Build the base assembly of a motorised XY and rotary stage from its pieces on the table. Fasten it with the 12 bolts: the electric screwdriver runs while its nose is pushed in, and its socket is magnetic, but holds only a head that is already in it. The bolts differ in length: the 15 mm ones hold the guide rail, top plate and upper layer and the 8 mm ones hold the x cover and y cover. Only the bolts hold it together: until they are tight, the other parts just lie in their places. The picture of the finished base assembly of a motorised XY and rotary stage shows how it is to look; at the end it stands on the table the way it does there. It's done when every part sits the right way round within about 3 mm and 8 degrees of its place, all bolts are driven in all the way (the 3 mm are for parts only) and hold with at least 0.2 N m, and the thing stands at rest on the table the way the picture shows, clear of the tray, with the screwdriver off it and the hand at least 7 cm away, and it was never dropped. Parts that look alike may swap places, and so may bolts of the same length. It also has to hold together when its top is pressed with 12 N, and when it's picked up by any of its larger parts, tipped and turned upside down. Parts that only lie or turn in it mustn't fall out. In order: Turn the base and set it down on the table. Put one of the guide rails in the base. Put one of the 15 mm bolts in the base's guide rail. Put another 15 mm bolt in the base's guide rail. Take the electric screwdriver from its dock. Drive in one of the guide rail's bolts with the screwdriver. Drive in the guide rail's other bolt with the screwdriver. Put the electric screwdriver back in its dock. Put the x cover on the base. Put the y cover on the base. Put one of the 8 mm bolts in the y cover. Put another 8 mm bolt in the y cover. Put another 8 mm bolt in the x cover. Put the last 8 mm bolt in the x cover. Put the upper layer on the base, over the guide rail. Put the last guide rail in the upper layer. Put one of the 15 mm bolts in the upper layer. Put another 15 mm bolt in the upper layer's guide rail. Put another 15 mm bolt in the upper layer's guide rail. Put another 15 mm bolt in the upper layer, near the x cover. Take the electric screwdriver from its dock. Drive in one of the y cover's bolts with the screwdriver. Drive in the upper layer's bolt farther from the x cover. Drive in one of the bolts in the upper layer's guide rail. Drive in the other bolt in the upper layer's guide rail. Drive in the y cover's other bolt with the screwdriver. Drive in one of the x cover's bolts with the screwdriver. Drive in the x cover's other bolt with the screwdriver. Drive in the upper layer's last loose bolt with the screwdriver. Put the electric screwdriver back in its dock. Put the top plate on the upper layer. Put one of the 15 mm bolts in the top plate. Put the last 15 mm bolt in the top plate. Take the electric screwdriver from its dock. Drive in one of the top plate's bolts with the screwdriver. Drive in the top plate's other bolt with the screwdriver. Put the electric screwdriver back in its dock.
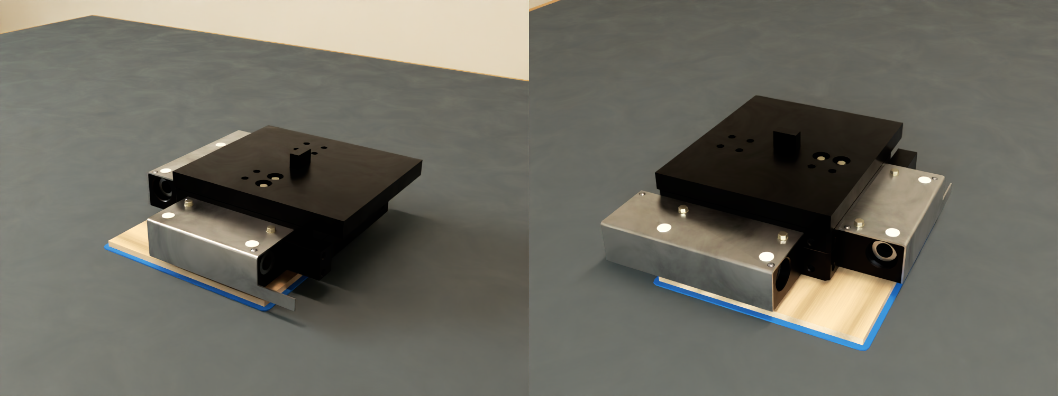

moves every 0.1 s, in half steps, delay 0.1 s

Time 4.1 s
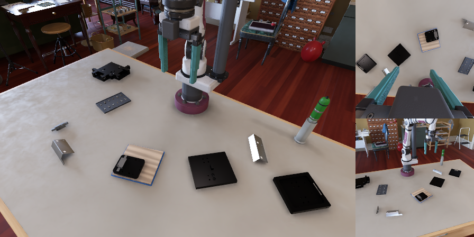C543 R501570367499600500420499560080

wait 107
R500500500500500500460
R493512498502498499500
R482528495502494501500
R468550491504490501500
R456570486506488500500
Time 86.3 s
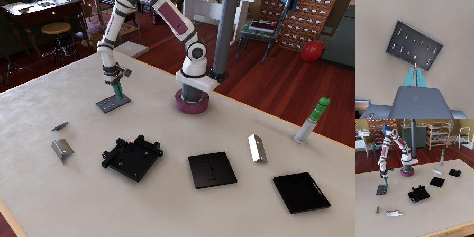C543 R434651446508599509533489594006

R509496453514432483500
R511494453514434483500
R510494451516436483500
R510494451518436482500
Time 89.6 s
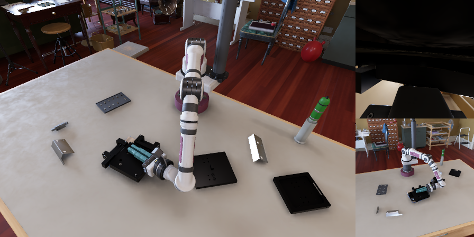C543 R457651371422513562438499422006

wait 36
R501502502497500503500
R501504504495502506500
hold
hold
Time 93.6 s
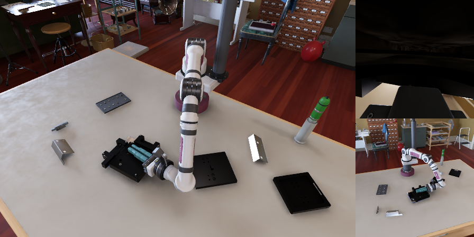C543 R458651372423513562437496422006

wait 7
R500502500
hold
hold
R500502500
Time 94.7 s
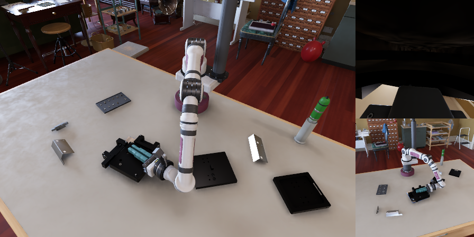C543 R458652372423513562437496422006

hold
hold
R500502500
hold
R500502500
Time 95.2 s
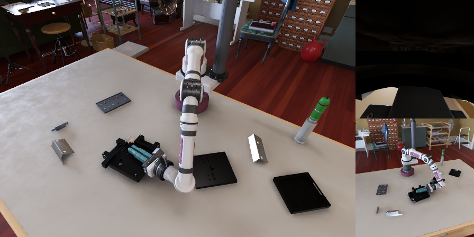C543 R458652372423513562437496422006

hold
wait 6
R500500500500500500514
R500500500500500500505
hold
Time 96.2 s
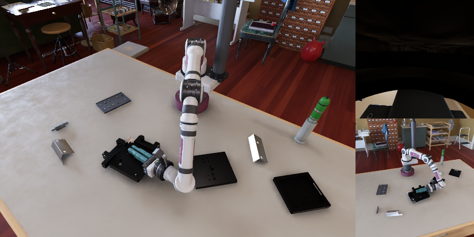C543 R458652372423513562437496422020

hold
hold
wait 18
R501492502
R501474502
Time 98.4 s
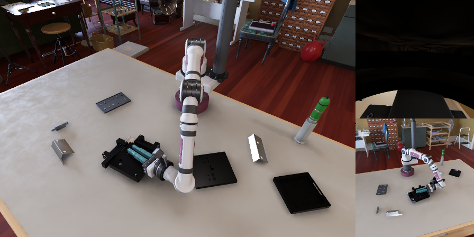C543 R458652372423513562437496422011

R490468516491508497507
R475476541477520494500
R465490563465532494500
R461498571456544495500
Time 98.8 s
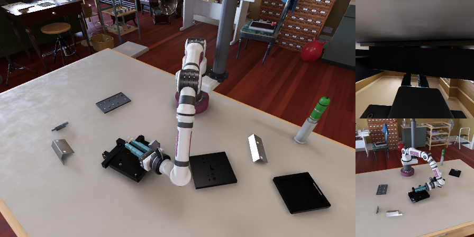C543 R454647378429522567430489429018

R464502567451550496500
R467504562450552501500
R468504558451554505500
R469504556454556508500
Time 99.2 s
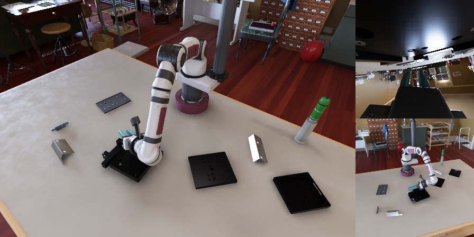C543 R446647394459552575409468472018

R470504553457556509500
R474504552459556510500
R475502549462558514500
R477500547465558515500
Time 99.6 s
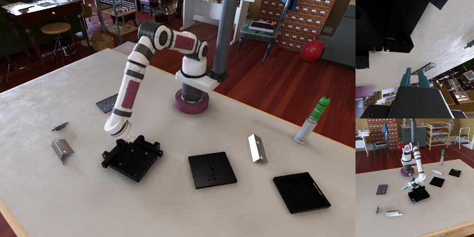C543 R440648405484572568411460522018

R477500547465560515500
R475502547467560516500
R474502546469560516500
R474502544472562517500
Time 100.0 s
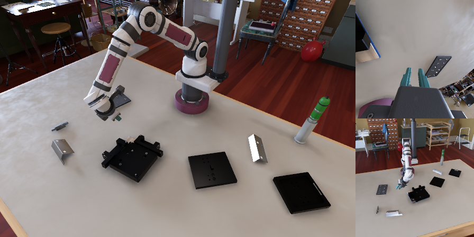C543 R435648415500585553433461562018

R476502543474562516500
R476504543476564518500
R473502542478564517500
R473502542478564517500
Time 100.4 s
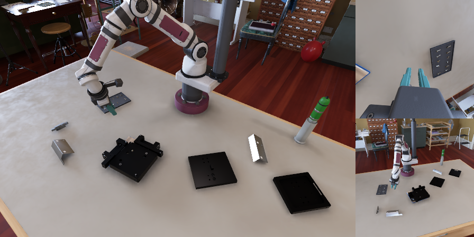C543 R430649424509594533475470592018

R475502541480564517500
R476504545482564516500
R476502545482564518500
R477504542484566517500
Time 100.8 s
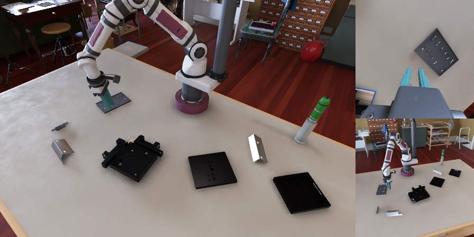C543 R425650434509599513524485596018

R478510538486560515500
R481518533489550512500
R489528524492534509500
R495532512
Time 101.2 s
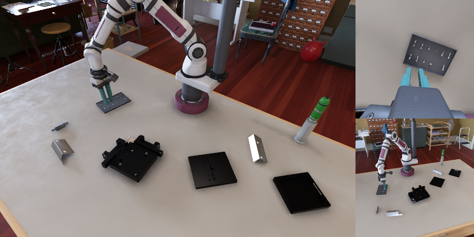C543 R421654442501600500564499577018

R499526502
R500512500500500500500
R500502500
hold
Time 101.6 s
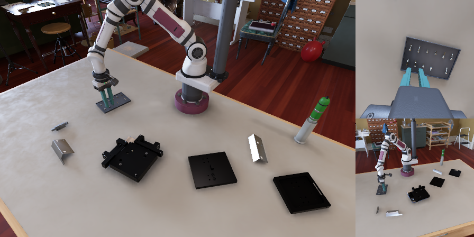C543 R421657442501600500565500576018

hold
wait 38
R500504500501500502494
R500514500501502502500
R501520502500504500500
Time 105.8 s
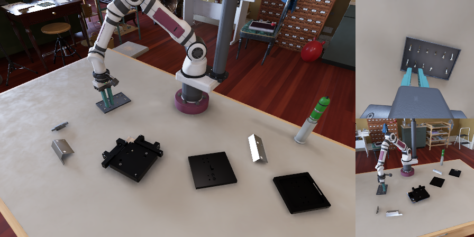C543 R421659442500600500565500576012

R501516502
R498510501
R498508501
R500508500
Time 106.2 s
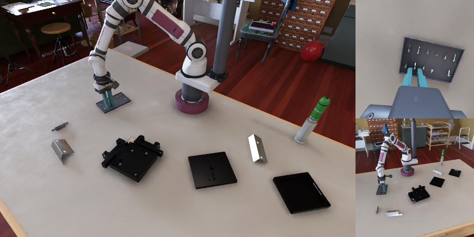C543 R421661442500600500566500575012

hold
hold
R502502499500500500488
hold
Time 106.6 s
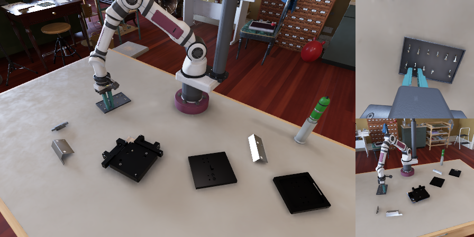C543 R421662443500600500566500575010

hold
hold
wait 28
R500492500
R500476500
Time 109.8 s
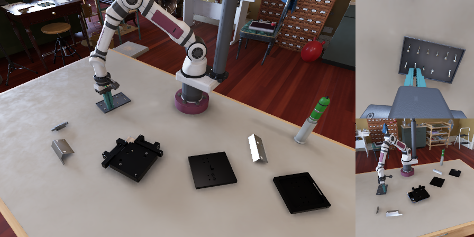C543 R421661442500600500566500575006

R503460495502494499500
R507452483505482496500
R516458472510466493500
R524474463514448490500
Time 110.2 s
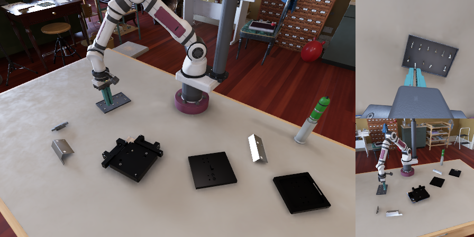C543 R423652439502600504555495583006

R529488458514438485500
R530494453516434485500
R532496453519434486500
R530494455519436486500
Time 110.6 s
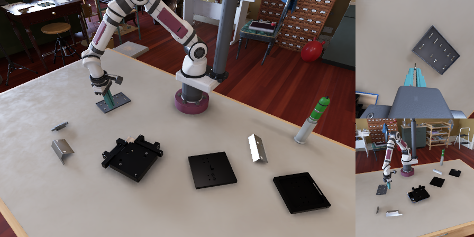C543 R429650429506598520510480597006

R531494457519436486500
R531496457521436485500
R530496455523436487500
R530496453523438487500
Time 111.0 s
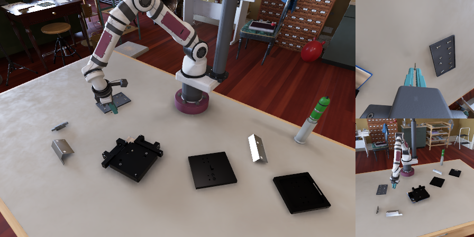C543 R436649419501592540456465583006

R530496453524438489500
R530496453526438488500
R530494453528438489500
R530494455528440489500
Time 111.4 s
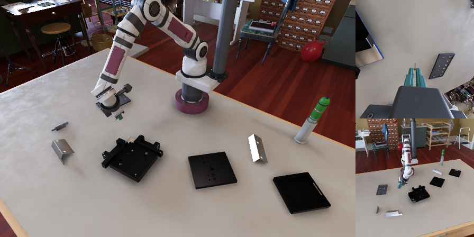C543 R441648409488584553425457551006

R530494455531440491500
R532494453533440492500
R531496451534442494500
R532498453534442494500
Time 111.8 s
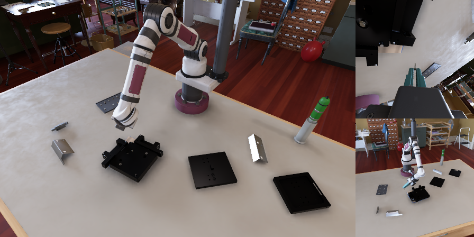C543 R448646397464569563410456496006

R533496452536442495500
R533494450539442498500
R534494448540444500500
R534494448540446502500
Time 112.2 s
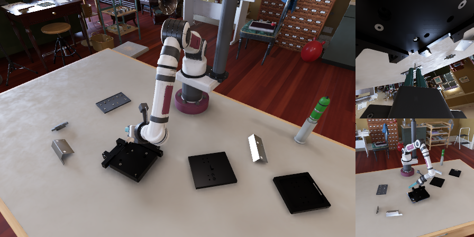C543 R456645386438551560422466448006

R536492447542446506500
R539492444542448508500
R540492440541448512500
R543490437543450516500
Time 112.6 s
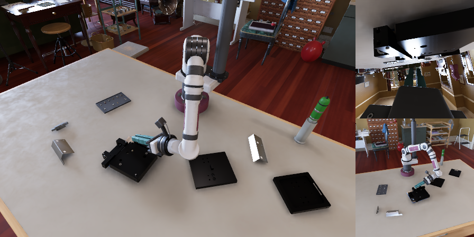C543 R463644375417532546447481417006

R540496440538456515500
R532512453527468513500
R518524469517480509500
R507532488507490504500
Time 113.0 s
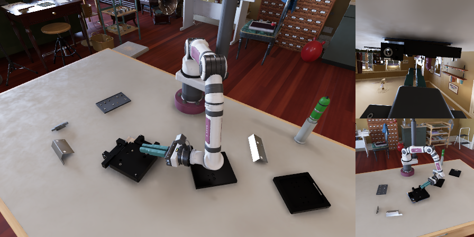C543 R470645365406514529470497405006

R502532499
R500522500
R500512500
hold
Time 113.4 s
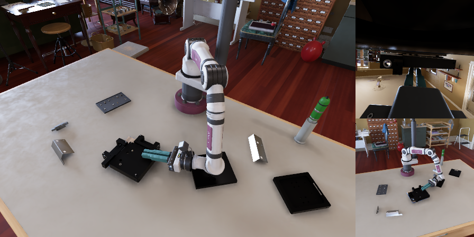C543 R471650364405514528471498404006

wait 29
R498500501
R498504499501500504500
R498506499503500503500
hold
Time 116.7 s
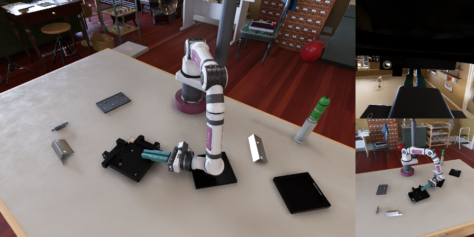C543 R470651364405512528471498404006

R498500501500500500500
R500500500
hold
hold
hold
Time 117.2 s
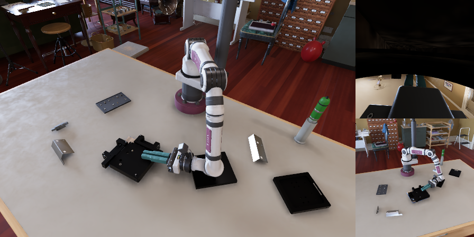C543 R470651364405512528471498404006

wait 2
R500500500501500496500
R500500500500500494500
hold
R500500500499500498500
hold
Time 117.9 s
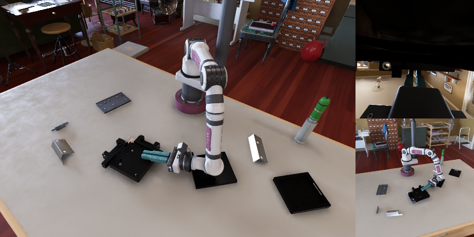C543 R470651364405515528471499404006

hold
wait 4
R500502500
hold
R500502500
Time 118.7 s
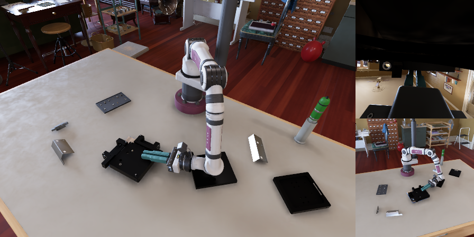C543 R470651364405516528471499404006

R500502500
R500502500
R500502500
R500502500
R500502500
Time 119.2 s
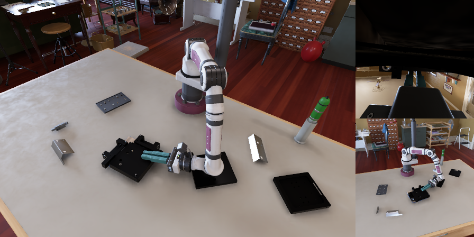C543 R470652364405516528471499404006

R500502500
hold
hold
hold
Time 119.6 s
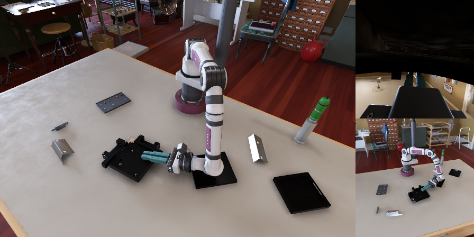C543 R470652364405516528471499404006

hold
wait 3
R500500500500500500514
R500500500500500500505
hold
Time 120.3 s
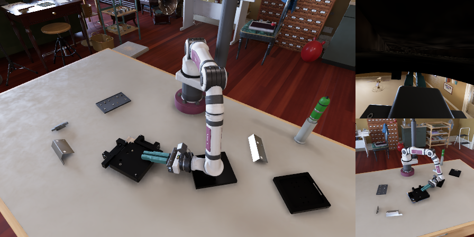C543 R470652364405516528471499404010

hold
hold
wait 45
R502486499
R504470501502500499539
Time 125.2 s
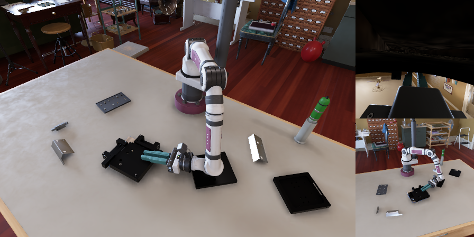C543 R470651364405516528471499404011

R525466494502498493500
R555470487502496485500
R581476486504494478500
R601480488504492474500
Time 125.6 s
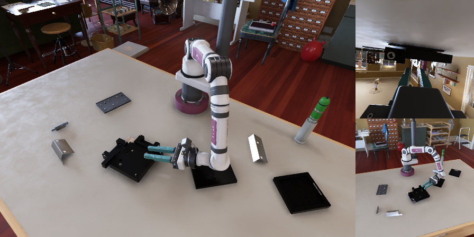C543 R478645362406523526474502404038

R610480489501492470500
R610480489501492468500
R612482491502490466500
R613484495502490466500
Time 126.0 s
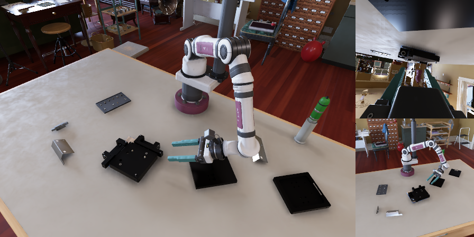C543 R501641360411542520482508402050

R615484498501490464500
R613484501501488462500
R613484501501488462500
R616486502501488462500
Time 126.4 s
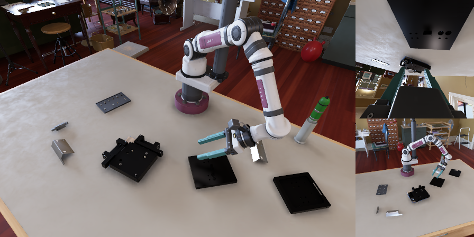C543 R529637359426566511496512401050

R614486505503486461500
R614482509503486461500
R613480513503486461500
R614480515505484461500
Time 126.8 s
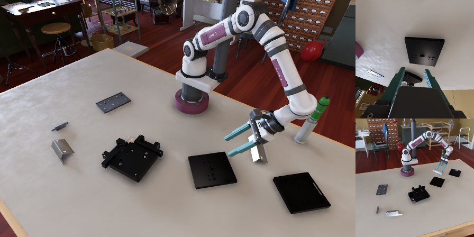C543 R550634361442581506508513401050

R615480519505482461500
R618482524505484461500
R617484527507484460500
R613484528507482462500
